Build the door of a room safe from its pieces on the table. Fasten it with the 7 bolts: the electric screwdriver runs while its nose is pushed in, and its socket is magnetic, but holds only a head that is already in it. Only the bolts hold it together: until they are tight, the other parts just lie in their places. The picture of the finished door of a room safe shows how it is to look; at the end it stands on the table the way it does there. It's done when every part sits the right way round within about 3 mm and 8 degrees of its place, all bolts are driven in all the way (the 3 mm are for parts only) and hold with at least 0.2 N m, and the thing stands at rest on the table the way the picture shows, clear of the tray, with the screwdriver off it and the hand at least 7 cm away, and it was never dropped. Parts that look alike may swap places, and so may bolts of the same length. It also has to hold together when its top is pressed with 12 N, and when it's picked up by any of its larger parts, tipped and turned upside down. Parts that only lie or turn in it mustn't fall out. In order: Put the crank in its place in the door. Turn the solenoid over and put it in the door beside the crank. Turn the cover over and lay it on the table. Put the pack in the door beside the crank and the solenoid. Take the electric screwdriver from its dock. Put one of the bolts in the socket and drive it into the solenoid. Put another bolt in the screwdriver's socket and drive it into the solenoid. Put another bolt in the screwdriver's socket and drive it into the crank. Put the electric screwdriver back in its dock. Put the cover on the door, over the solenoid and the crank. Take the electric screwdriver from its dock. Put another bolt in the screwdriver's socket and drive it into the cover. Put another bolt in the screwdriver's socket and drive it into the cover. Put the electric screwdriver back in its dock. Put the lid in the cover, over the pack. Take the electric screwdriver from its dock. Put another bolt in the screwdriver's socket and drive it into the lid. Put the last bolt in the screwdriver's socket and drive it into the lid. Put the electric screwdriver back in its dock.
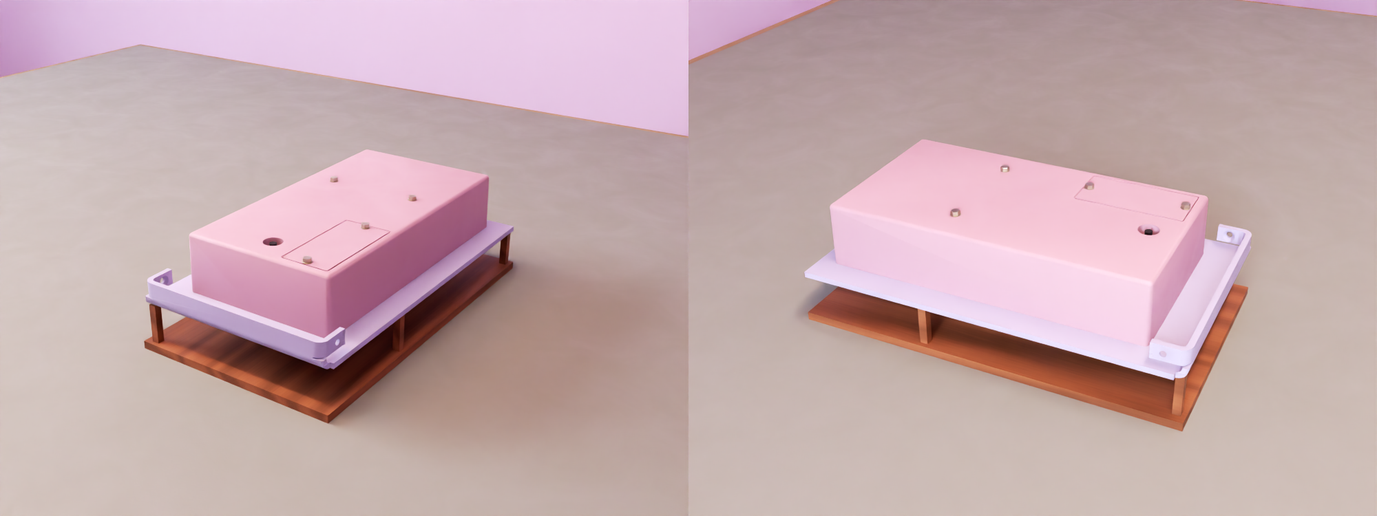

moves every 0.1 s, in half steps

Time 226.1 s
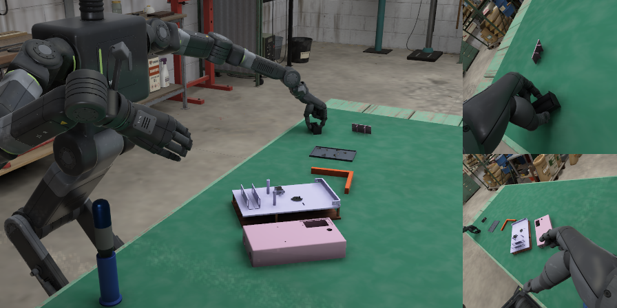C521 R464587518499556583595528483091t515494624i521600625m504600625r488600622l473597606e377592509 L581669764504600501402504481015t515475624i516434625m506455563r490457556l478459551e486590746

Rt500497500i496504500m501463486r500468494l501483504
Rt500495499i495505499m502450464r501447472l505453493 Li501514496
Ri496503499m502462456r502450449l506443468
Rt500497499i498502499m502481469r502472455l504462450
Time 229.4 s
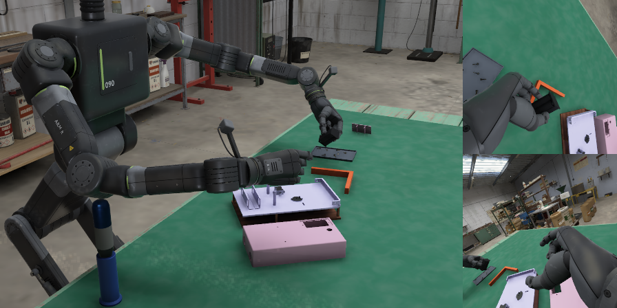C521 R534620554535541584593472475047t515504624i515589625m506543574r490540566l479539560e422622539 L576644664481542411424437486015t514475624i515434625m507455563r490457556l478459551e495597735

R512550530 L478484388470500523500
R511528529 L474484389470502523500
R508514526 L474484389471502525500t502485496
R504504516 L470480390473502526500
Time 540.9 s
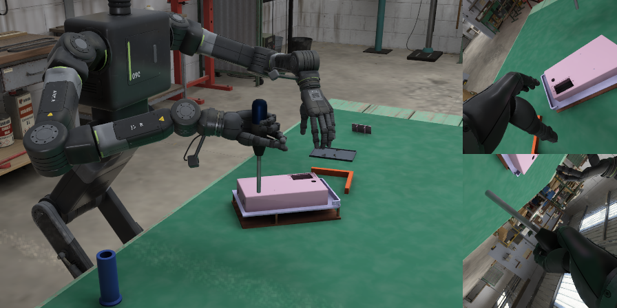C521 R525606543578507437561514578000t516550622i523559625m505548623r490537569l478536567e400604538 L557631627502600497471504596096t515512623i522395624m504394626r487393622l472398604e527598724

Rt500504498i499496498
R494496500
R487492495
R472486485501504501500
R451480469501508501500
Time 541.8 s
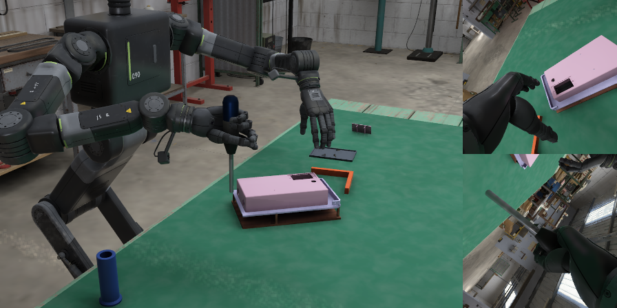C521 R506600531571507430569514571000t516550622i523559624m505548623r490537569l478536567e383596535 L557631627502600497471504596096t515512623i522395624m504394626r487393622l472398604e527598724

R409472443501520501500
R408472439501520501500
R408474436501522501500
R407476434501522501500
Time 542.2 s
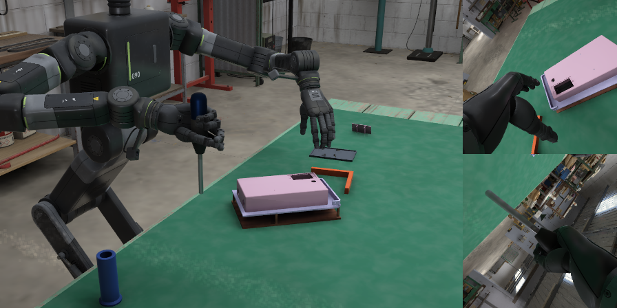C521 R488596518560508421578514561000t516550622i523559624m505548623r490537569l478536567e366581536 L557631627502600497471504596096t515512623i522395624m504394626r487393622l472398604e527598723

R411482441501522501500e442362520
R409484440499522501500
R405488436500522500500
R400492436501522501500t500504498
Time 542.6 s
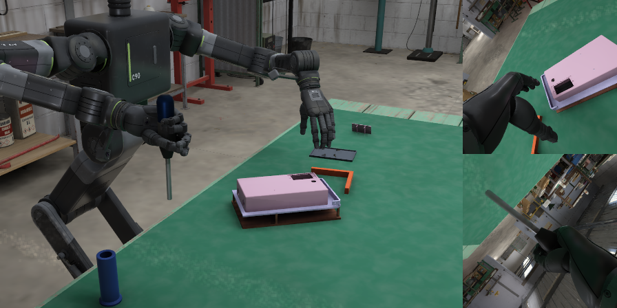C521 R472594507550507414585515551000t516550622i523559624m505548623r490537569l478536567e355557542 L557631627502600497471504596096t515512623i522395624m504394626r487393622l472398604e527598723

R397502438503522500500
R397508438501522501500
R402516441501520501500e461480535
R409530443501518501500i500497499
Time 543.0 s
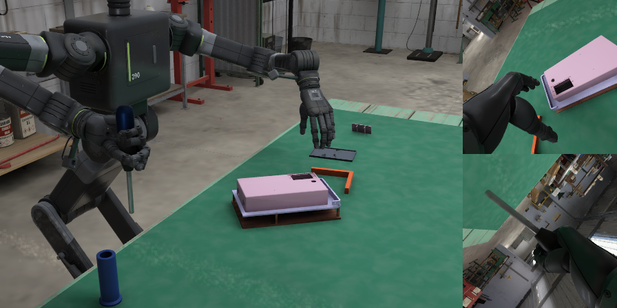C521 R450596493537508407591515538000t516550622i523559624m505548623r490537569l478536567e346550550 L557631627502600497471504596096t515512623i522395624m504394626r487393622l472398604e527598723

R419544447501516501500
R437560458501514501500
R454562469501512501500
R476552487
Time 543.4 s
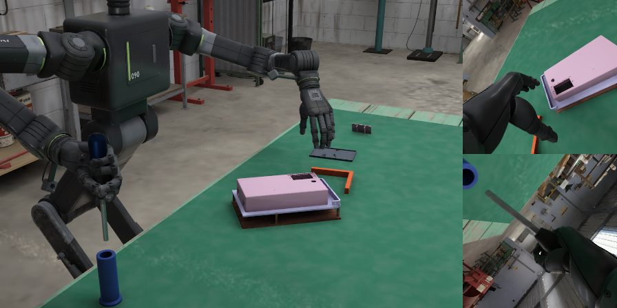C521 R438608484529508405594515530000t516550622i523559624m505548623r490537569l478536567e343553551 L557631627502600497471504596096t515512623i522395624m504394626r487393622l472398604e527598723

R492532497
R500514503
hold
hold
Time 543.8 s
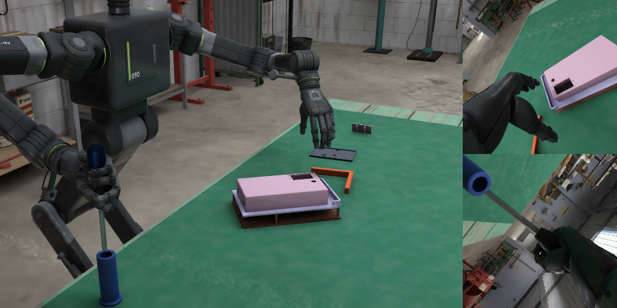C521 R438611484528508404594515529000t516550622i523559624m505548623r490537569l478536567e344555550 L557631627502600497471504596096t515512623i522395624m504394626r487393622l472398604e527598724

hold
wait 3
R500496503501502499500
hold
hold
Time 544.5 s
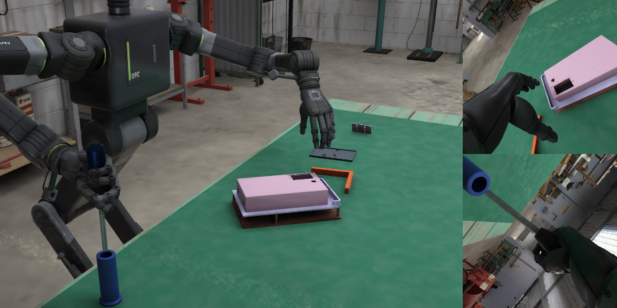C521 R437611484527508404595515528000t516550622i523559624m505548623r490537569l478536567e344555550 L557631627502600497471504596096t515512623i522395624m504394626r487393622l472398604e527598723

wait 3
R500498503
R498506504
R497516506
R498524504
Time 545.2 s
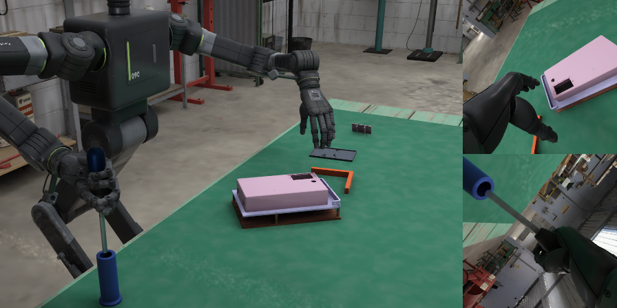C521 R437614485528508404595514529000t516550622i523559624m505548623r490537569l478536567e344556549 L557631627502600497471504596096t515512623i522395624m504394626r487393622l472398604e527598723

R500530503
R500540503
R500552503
R500564503
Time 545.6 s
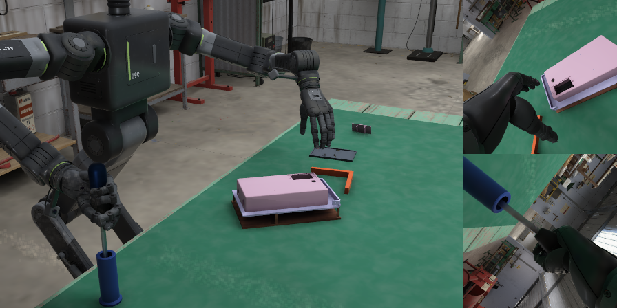C521 R437621485527508404595514528000t516550622i523559624m505548623r490537569l478536567e347559547 L557631627502600497471504596096t515512623i522395624m504394626r487393622l472398604e527598723

R500566503
R501558501
R500542500
R500530503503500500500
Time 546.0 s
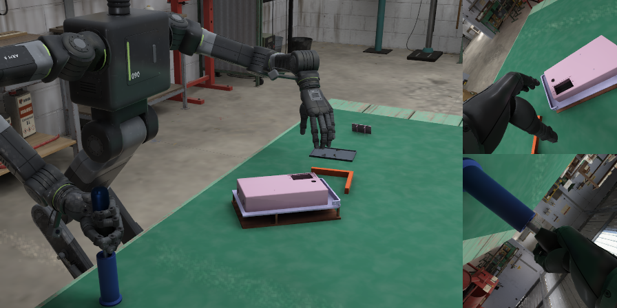C521 R437634484528508404595515529000t516550622i523559624m505548623r490537569l478536567e352564543 L557631627502600497471504596096t515512623i522395624m504394626r487393622l472398604e527598723

R500518503
R501508504
hold
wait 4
R500500503
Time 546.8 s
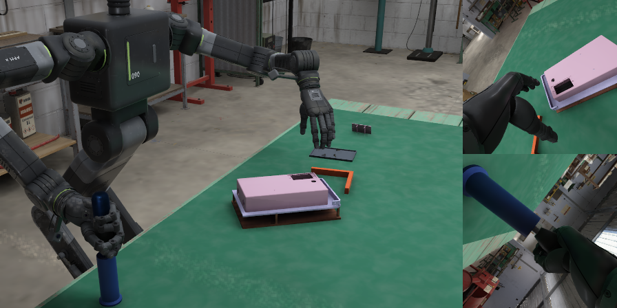C521 R437637485528509404595514529000t516550622i523559624m505548623r490537569l478536567e353566542 L557631627502600497471504596096t515512623i522395624m504394626r487393622l472398604e527598724

R500504503
R500508503
R500506503i499496499
R501506504
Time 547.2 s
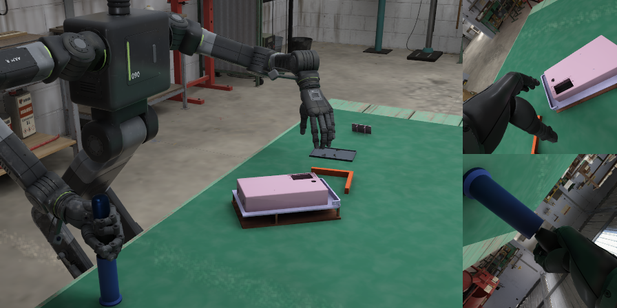C521 R437638484528509404595514529000t516550622i523559624m505548623r490537569l478536567e354567541 L557631627502600497471504596096t515512623i522395624m504394626r487393622l472398604e527598723

R501508504
R501508504
R501510504
R500508503
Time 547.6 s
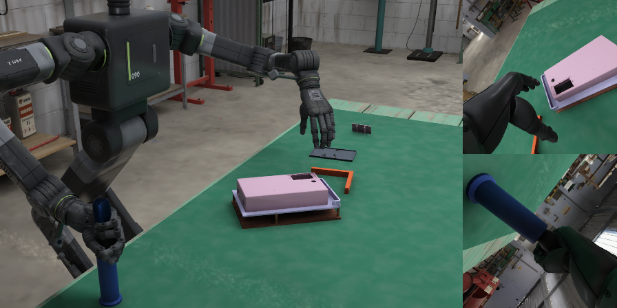C521 R437641485528509404595514529000t516550622i523559625m505548623r490537569l478536567e355568541 L557631627502600497471504596096t515512623i522395624m504394626r487393622l472398604e527598723

R500508503
hold
hold
R501496501
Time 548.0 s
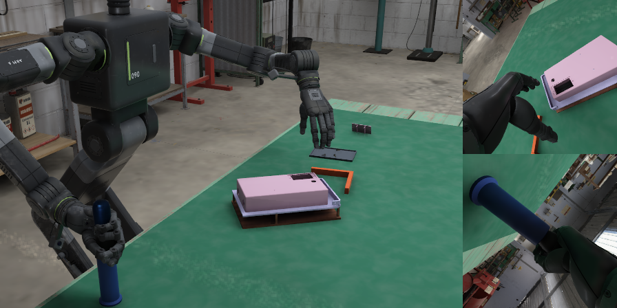C521 R437641485528509404595514529000t516550622i523559624m505548623r490537569l478536567e355568540 L557631628502600497471504596096t515512623i522395624m504394626r487393622l472398604e527598723

hold
hold
hold
hold
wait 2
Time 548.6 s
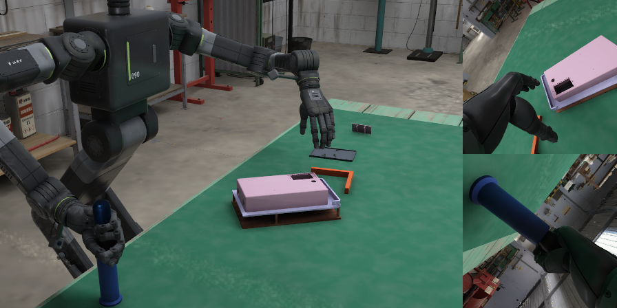C521 R437641485528509404595514529000t516550622i523559624m505548623r490537569l478536567e355568541 L557631627502600497471504596096t515512623i522395624m504394626r487393622l472398604e527598723

R501498501499500499500i500497499r500502495l500503493
Rt499496502i500505502m501503502r500501496
Rt498475505i501517503m501513504r500498508l501501499
Rt497454504i500535502m500535506r498514538l501505521
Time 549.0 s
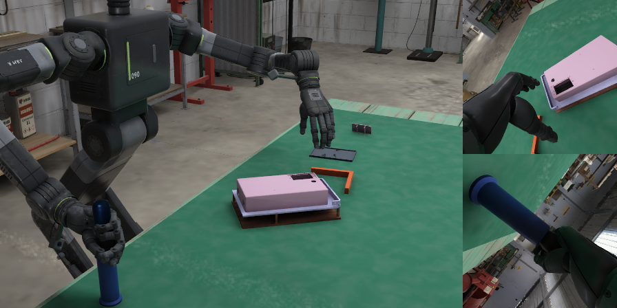C521 R437641485528508404595514529000t516545624i523565626m506551624r490536571l478536568e355568540 L557631628502600497471504596096t515512623i522395624m504394626r487393622l472398604e527598723

Rt496448500i499535500m499547503r495550552l497531540
Rt501465498i497529497m498542499r497568541l494560534
Rt502479497m498525497r499556515l494563513
Rt502489497i498507497m499512497
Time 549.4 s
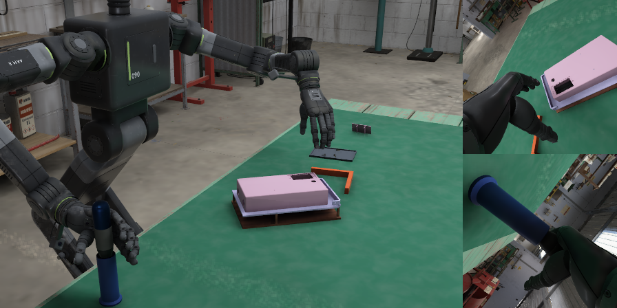C521 R437641485528509404595514529088t514497625i522601626m505598628r486590624l474578609e356569540 L557631627502600497471504596096t515512623i522395624m504394626r487393622l472398604e527598723

Rm499506498r501510498l500513495
Rt500497499i500503499m500503499r500504499l500503498
Rl500502499
R498498507l500501499
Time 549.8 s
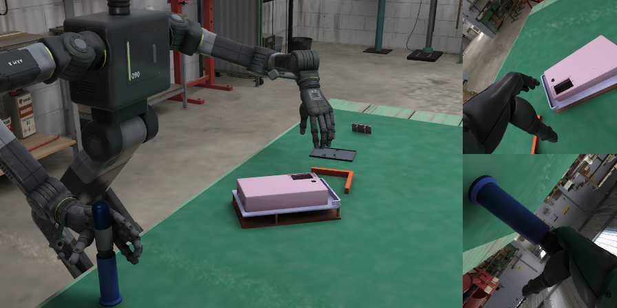C521 R437641485528509404595514529096t515488623i521604625m504606625r487607621l472603602e356569540 L557631627502600497471504596096t515512623i522395624m504394626r487393622l472398604e527598723

R495496515l500501500
R489496529
R486494541l500499501
R483490552l499500500
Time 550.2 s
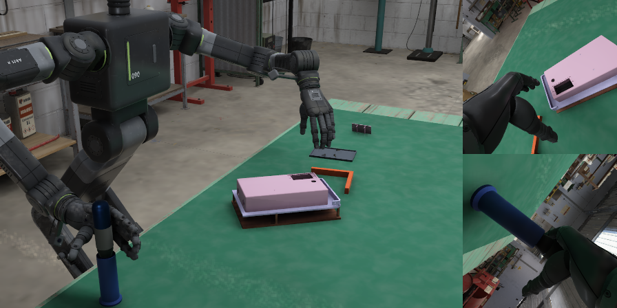C521 R436641489528508404595514529096t515488623i521606624m504606625r487607621l472604602e354567541 L557631627502600497471504596096t515512623i522395624m504394626r487393622l472398604e527598723

R479484556l500501500
R476478559
R475474560
R475474560
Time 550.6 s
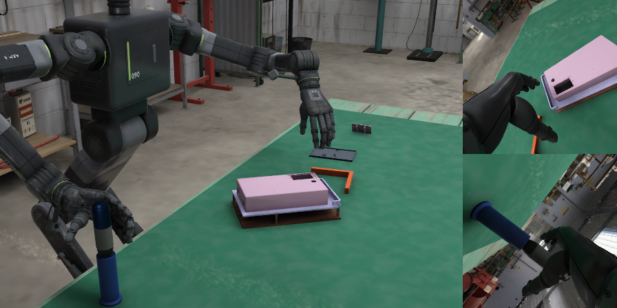C521 R431638501528509404595514529096t515488623i521606624m504606625r487607621l472605602e350562544 L557631627502600497471504596096t515512623i522395624m504394626r487393622l472398604e527598723

R475474560
R480478552
R488484539
R495490521
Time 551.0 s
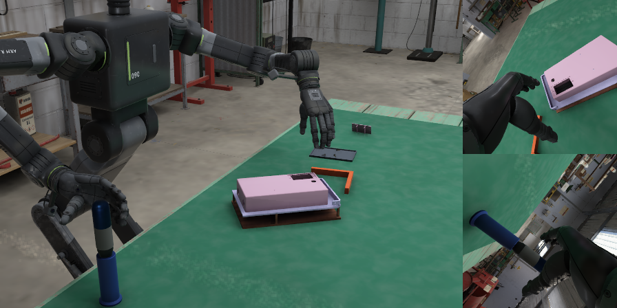C521 R427634511528508404595514529096t515488623i521606624m504606625r487607621l472605602e348557547 L557631628502600497471504596096t515512623i522395624m504394626r487393622l472398604e527598723

hold
hold
hold
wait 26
L500500497
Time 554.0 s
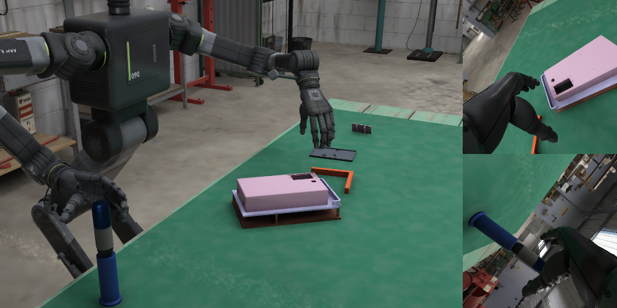C521 R427633511528508404595514529096t515488623i521606624m504606625r487607621l472605602e347556547 L557631627502600497471504596096t515512623i522395624m504394626r487393622l472398604e527598723

L500502489
L501506472500502503500
L501510449498506504500
L502514426498508507500
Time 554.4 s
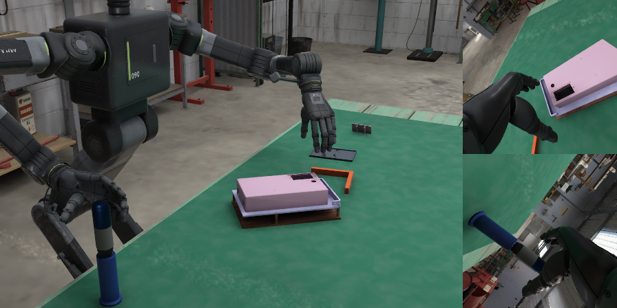C521 R427633512528508404595514529096t515488623i521606624m504606625r487607621l472605602e347556547 L557633620500600496474503596096t515512623i522395624m504394626r487393622l472398604e527599718

L498516411497510508500
L495520405496512510500
L495528408496512510500
L497538428498508507500
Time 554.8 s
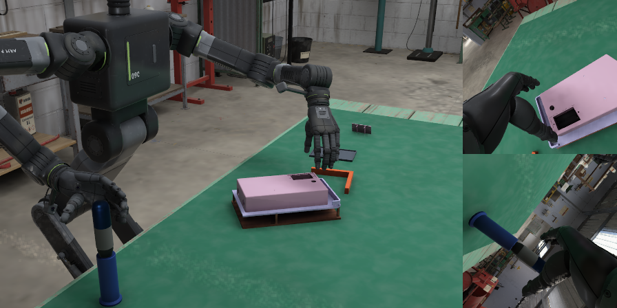C521 R427633511528508404595514529096t515488623i521606624m504606625r487607621l472605602e347556547 L556638602492600495481503598096t515512623i522395624m504394626r487393622l472398604e527600699

L500548453498506504500
L500546480
L499538496
L499520501497500500500
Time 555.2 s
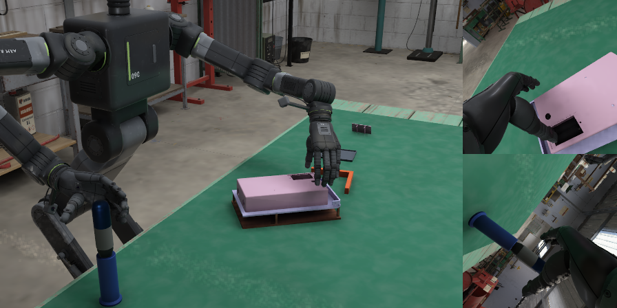C521 R427633511528508404595514529096t515488623i521606624m504606625r487607621l472605602e347556547 L556646597491599495483503598096t515512623i522395624m504394626r487393622l472398604e524603692

L500508503
R499498501
hold
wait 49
L500500503
